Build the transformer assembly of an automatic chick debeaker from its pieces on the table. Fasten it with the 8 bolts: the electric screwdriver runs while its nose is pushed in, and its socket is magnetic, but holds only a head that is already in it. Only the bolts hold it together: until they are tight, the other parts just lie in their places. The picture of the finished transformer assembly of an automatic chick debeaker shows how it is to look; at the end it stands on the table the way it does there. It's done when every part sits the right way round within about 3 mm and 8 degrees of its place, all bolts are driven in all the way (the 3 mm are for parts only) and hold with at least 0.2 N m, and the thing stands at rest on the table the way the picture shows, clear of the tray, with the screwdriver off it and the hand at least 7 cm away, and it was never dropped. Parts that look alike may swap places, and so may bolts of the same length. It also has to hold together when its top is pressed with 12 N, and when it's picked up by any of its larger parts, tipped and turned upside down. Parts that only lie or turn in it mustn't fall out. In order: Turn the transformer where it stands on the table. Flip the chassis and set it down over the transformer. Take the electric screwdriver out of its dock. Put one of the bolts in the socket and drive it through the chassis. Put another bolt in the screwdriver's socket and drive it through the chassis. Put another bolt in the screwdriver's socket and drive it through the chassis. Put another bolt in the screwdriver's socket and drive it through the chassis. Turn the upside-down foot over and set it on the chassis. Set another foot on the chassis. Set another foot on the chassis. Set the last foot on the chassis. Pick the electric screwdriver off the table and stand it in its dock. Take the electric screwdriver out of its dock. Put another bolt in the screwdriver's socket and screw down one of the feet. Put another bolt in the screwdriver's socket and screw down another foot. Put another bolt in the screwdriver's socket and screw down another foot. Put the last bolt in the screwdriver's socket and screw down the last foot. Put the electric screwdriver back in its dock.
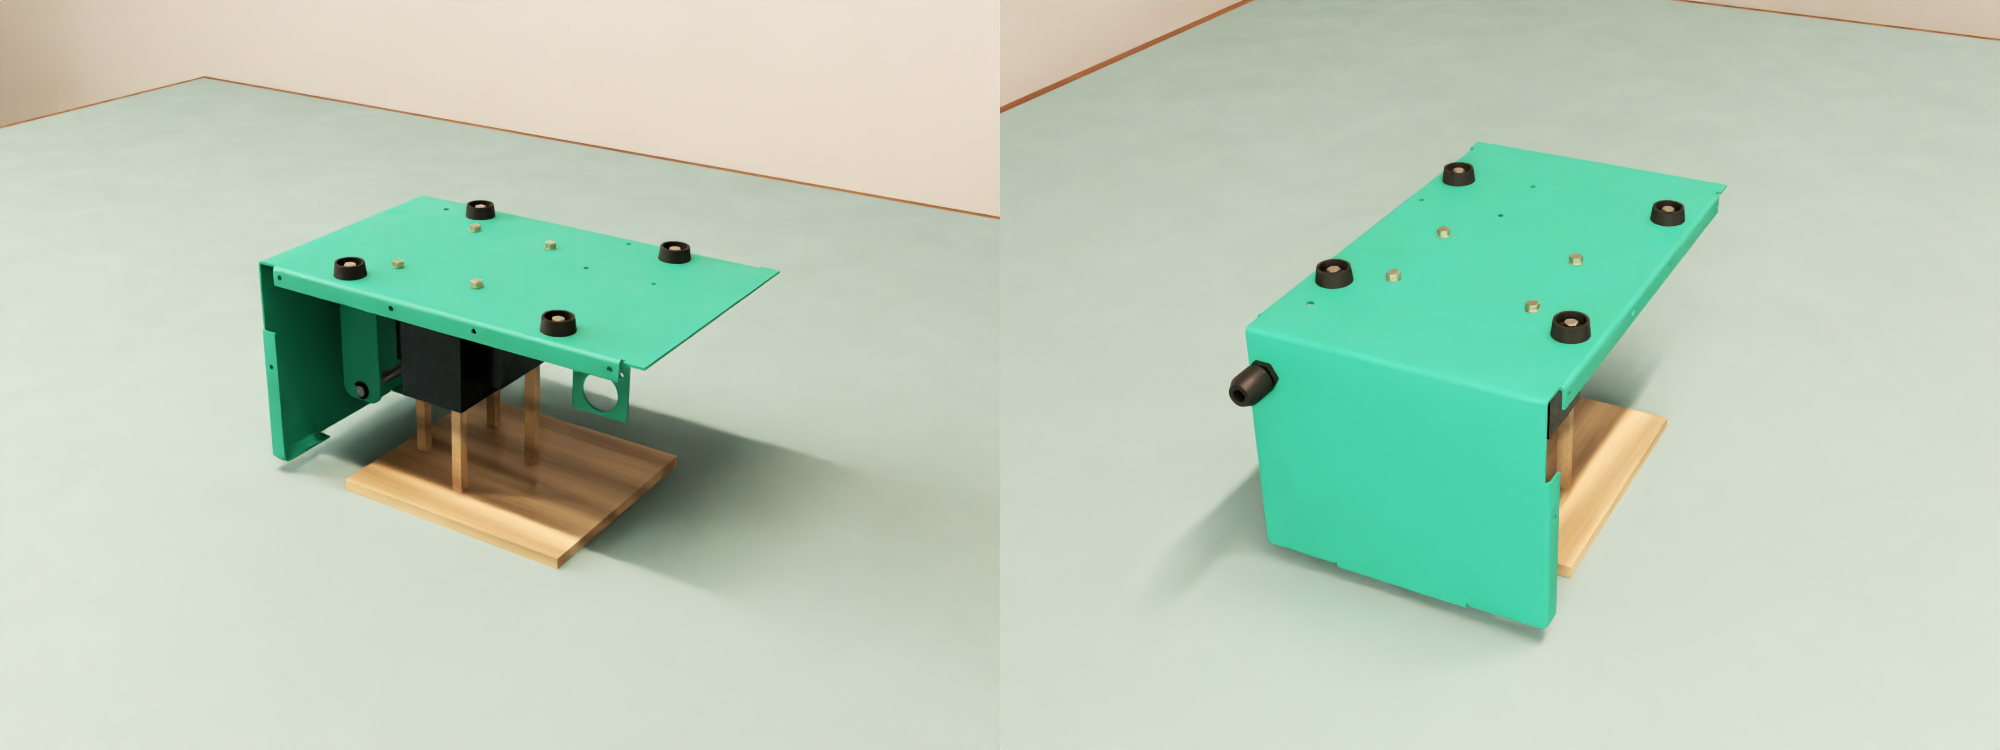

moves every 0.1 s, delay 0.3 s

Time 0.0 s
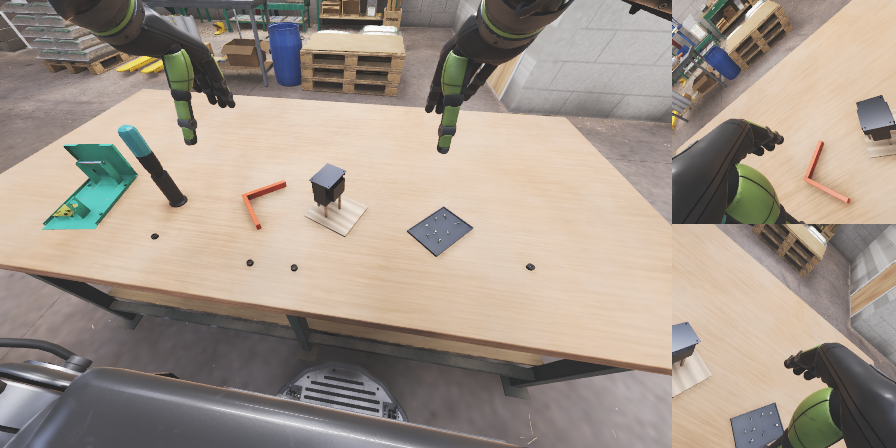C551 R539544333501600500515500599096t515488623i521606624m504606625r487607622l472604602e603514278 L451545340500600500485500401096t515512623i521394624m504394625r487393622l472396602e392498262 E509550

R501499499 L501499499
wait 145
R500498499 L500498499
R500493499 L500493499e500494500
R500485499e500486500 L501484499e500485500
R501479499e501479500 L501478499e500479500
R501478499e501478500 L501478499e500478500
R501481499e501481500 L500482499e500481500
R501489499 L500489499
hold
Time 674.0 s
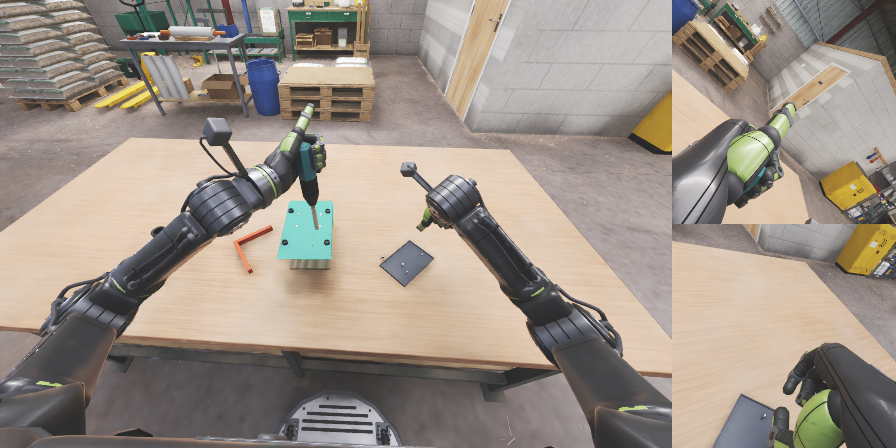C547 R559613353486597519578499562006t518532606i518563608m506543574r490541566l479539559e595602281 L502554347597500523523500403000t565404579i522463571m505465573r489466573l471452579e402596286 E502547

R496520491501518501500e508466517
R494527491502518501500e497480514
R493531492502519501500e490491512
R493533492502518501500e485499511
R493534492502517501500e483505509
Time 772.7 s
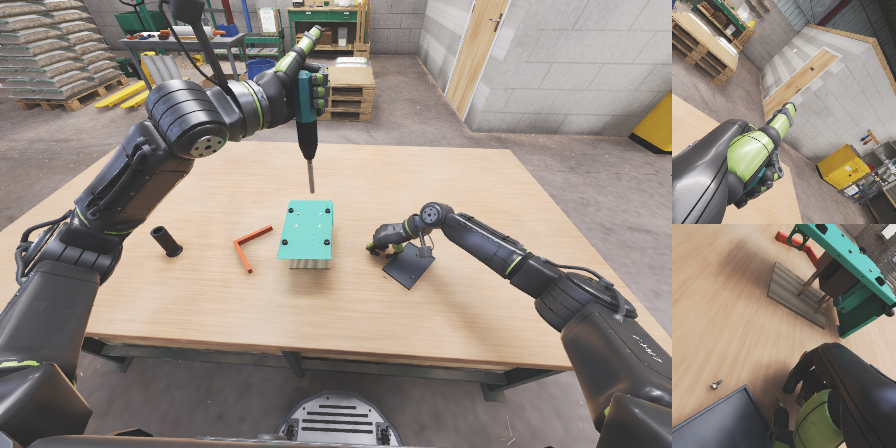C547 R537652356499600501404499527006t518531607i518563608m506543574r490540566l479539559e598591288 L504529349599506514514500401000t565404579i522464571m505465572r489466572l471452579e403573299 E502547

R495500502
R497499502
R497499502
R497500502
R496500502
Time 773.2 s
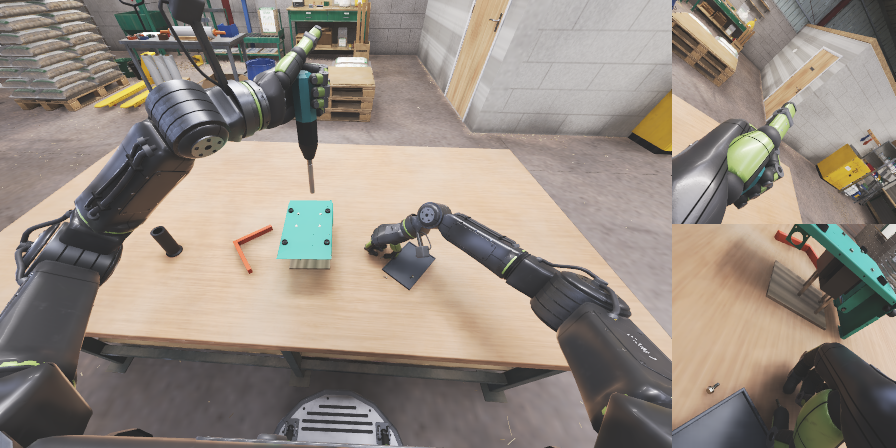C547 R536653356499600500404499527006t518531607i518563608m506543574r490540566l479539559e596592289 L504529349599506514514500401000t565404579i522464571m505465572r489466572l471452579e403573299 E502547

R496499502
R496499501
R496499500
R495499499
R495500498
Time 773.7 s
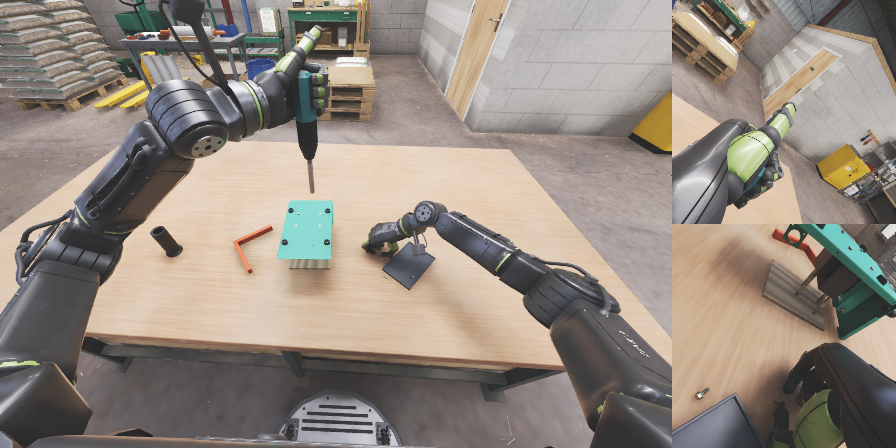C547 R534653358499600500404499527006t518531607i518563608m506543574r490540566l479539559e594592290 L504529349599506514514500401000t565404579i522464571m505465572r489466572l471452579e403573299 E502547

R495500498
R496500497
hold
hold
R500499499
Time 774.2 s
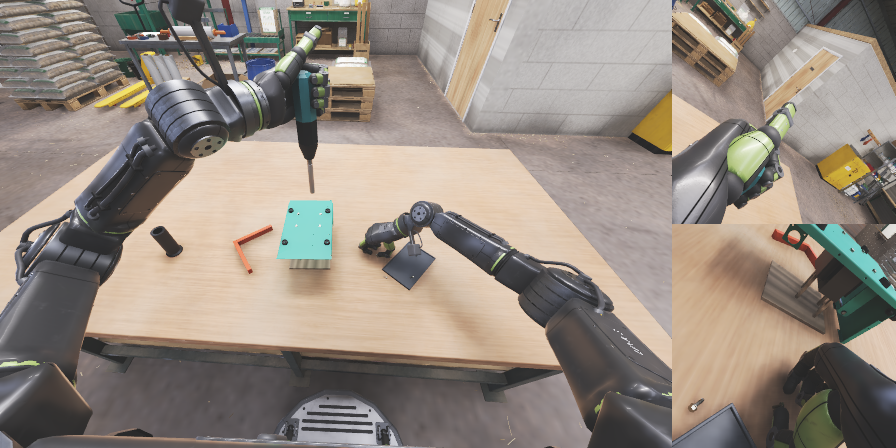C547 R531654358500600501404499527006t518531607i518563608m506543574r490540566l479539559e592592291 L504529349599506514514500401000t565404579i522464571m505465572r489466572l471452579e403573299 E502547

hold
Rt500500499i500498499e485524492
Rt500501499i500497499m500500497r500500497l500500498
Rt500499500i499500500m500501500r499500500l500499500
Rt500499501i500501501r500500501l500500501
